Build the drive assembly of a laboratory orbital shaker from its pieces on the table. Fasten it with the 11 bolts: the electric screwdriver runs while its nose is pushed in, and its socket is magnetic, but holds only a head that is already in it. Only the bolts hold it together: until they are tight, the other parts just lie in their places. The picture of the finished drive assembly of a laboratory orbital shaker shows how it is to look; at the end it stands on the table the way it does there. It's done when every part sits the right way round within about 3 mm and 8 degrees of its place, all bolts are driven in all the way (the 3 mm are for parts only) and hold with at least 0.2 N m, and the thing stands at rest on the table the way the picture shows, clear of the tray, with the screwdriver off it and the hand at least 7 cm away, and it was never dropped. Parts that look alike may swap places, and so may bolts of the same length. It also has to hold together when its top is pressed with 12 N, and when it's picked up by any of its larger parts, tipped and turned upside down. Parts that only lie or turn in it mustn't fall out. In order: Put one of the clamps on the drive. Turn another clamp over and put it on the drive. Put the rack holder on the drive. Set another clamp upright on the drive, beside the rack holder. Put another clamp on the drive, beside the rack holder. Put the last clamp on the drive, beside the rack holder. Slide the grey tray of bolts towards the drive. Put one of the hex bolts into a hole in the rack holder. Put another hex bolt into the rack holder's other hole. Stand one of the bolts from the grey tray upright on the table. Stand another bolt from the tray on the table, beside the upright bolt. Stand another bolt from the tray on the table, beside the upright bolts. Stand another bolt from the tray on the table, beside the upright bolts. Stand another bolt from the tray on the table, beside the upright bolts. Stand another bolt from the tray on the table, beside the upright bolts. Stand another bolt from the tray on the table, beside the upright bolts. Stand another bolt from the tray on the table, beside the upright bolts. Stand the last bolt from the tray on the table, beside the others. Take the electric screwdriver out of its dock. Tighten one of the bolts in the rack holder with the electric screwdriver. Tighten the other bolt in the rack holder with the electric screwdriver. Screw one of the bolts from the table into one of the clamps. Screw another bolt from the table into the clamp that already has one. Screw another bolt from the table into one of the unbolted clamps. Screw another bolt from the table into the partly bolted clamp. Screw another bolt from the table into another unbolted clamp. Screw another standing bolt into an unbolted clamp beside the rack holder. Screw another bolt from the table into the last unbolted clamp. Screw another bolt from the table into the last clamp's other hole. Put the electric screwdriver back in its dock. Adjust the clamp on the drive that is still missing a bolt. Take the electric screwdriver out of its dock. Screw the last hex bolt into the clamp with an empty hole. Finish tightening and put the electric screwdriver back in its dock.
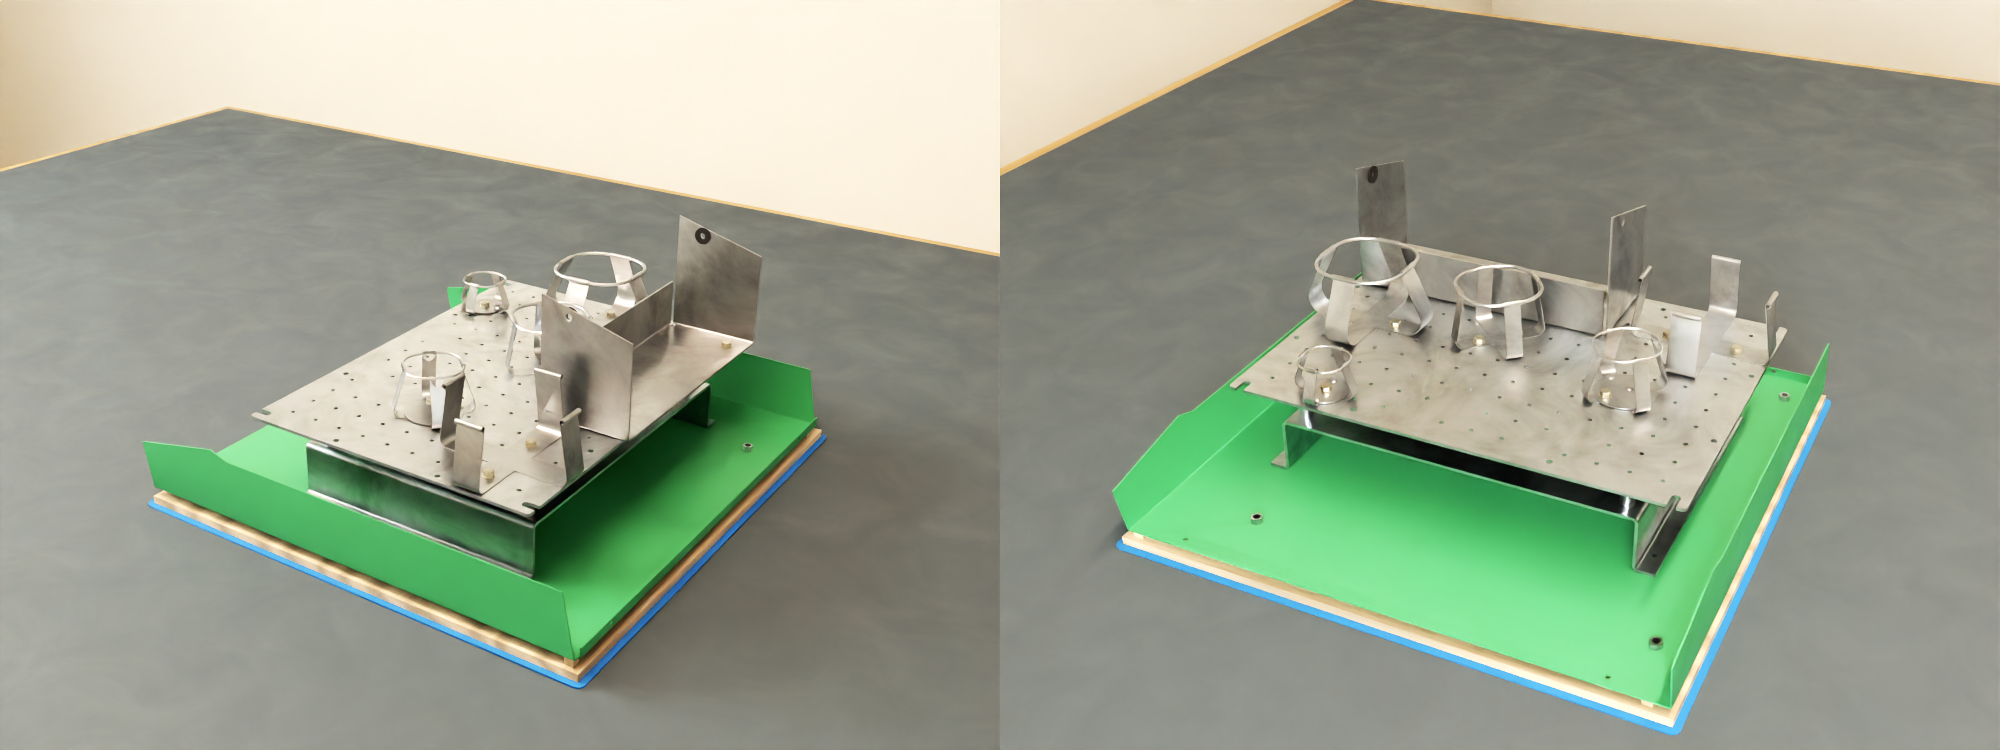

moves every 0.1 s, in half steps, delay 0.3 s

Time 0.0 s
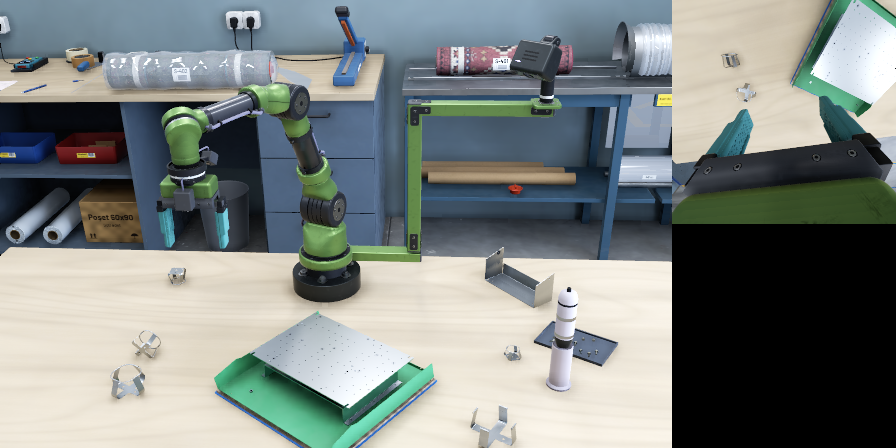C526 R429658549500600500599500488094e472608614

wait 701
R510496492
R523490483500502500493
R545486473500506500500
R566484462500508500487
R584488456500508500500
R592496456500508500494
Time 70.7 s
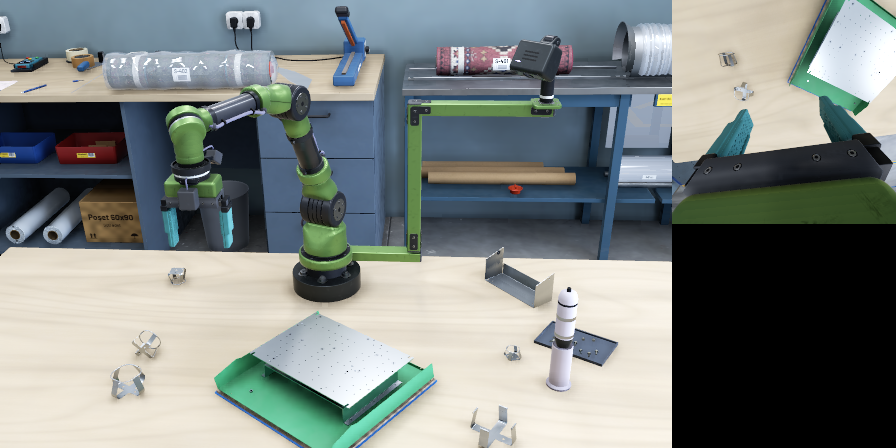C526 R433657547500600500599500487094e472608614

R598500458500508500500
R600500460500508500494
R600500460500508500500
R597504462500508500494
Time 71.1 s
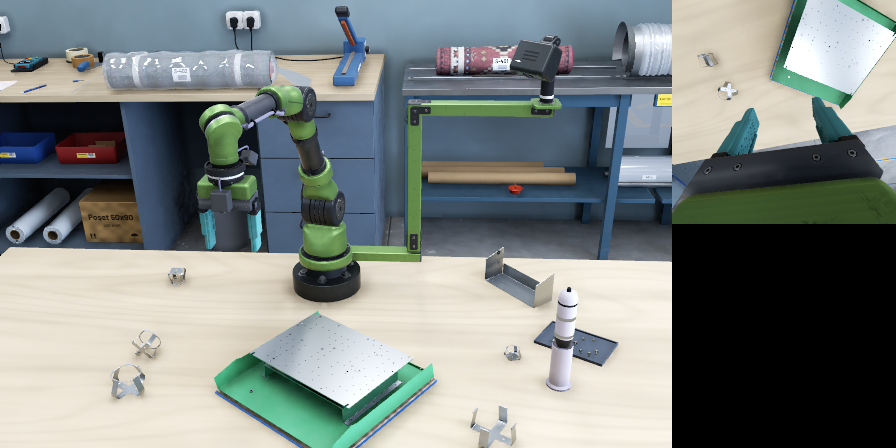C526 R451655538499600500598501481076e476609611

R598512468499508498500
R596520476499508498495
R595528484500508500500
R596536490500508500496
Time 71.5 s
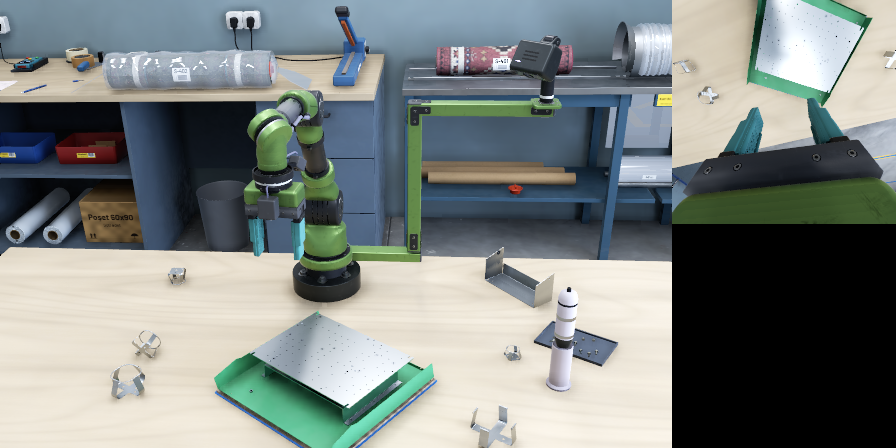C526 R472655529499600500597501475064e481610606

R594542496500508500500
R593548500500508500495
R593548502498508499500
R595546501499508498496
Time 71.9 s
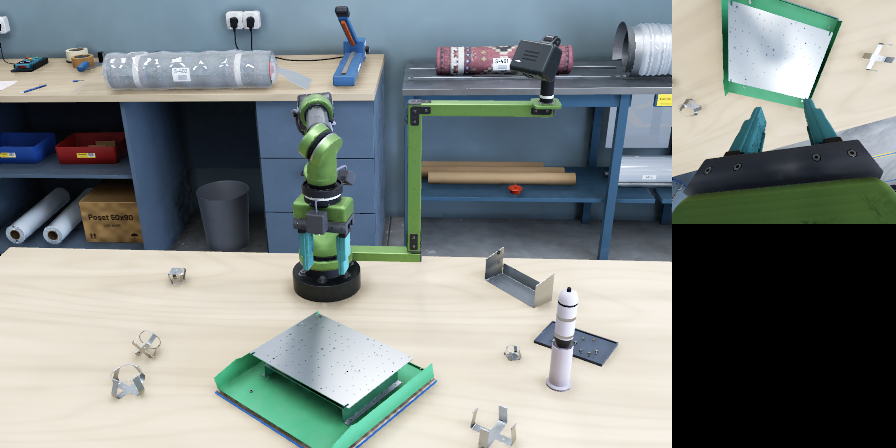C526 R493662526499600500595501469055e486611603

R595546503501506498500
R591548508500506500500
R591550514500508500500
R592550520498508499497
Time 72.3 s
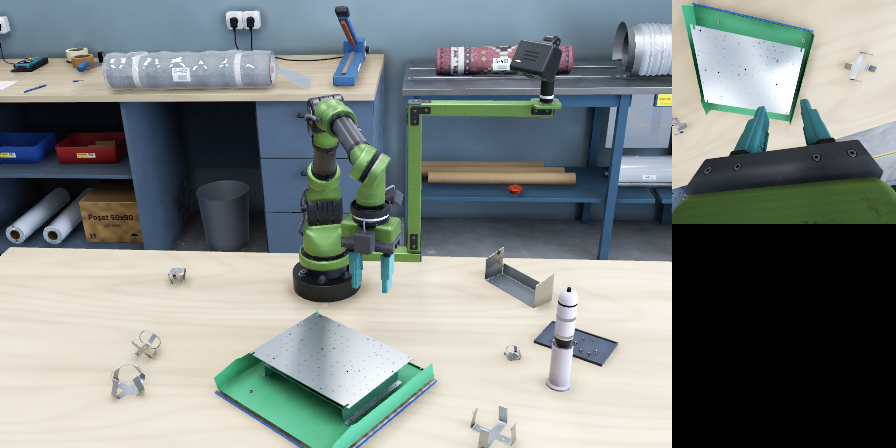C526 R513672526500600500593500463046e492612602

R590548526498506499500
R587544532500506500500
R583546537501508498500
R582548543501508498500
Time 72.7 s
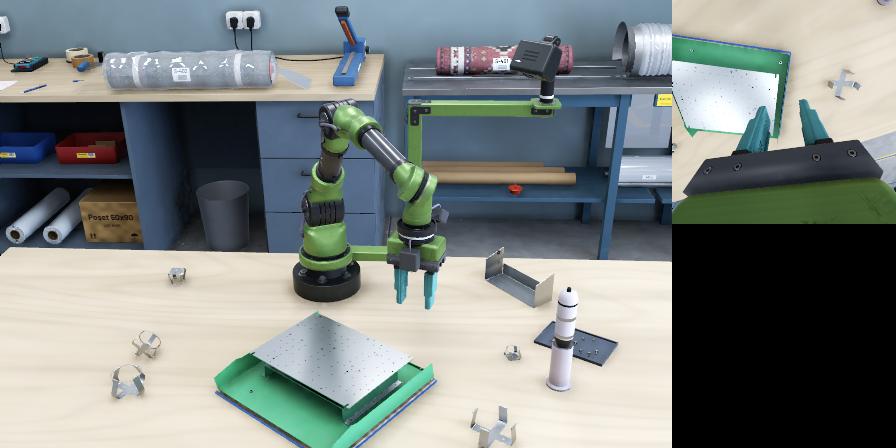C526 R533683530499600500591500459043e499615600

R583548547500506500500
R583546545500506500500
R584546543500508500500
R586548544500508500500
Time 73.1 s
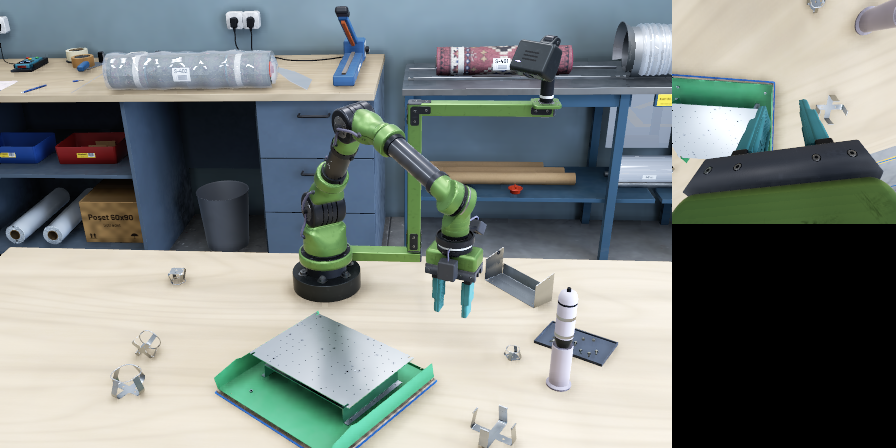C526 R551693538500600500589500454043e506617599

R583550545499506498500
R575554543499506498500
R564562540500506500500
R554566537500504500500
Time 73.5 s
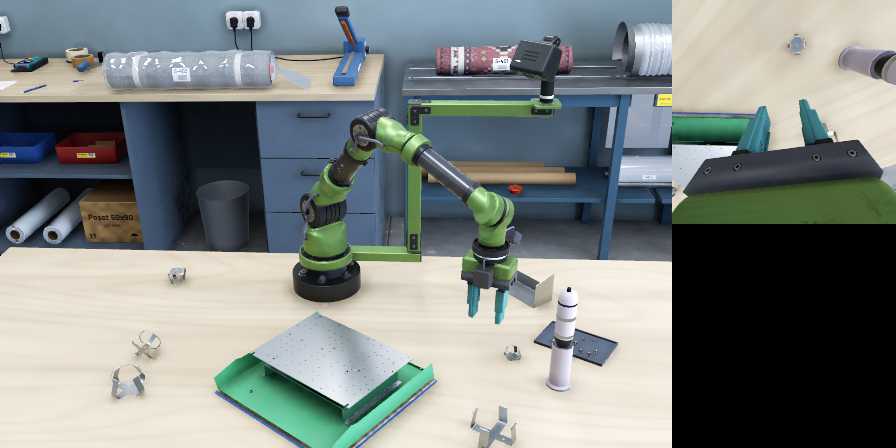C526 R569704548499600500586501449043e516620599

R540554529501504498500
R525538521
R512520509
R505508503
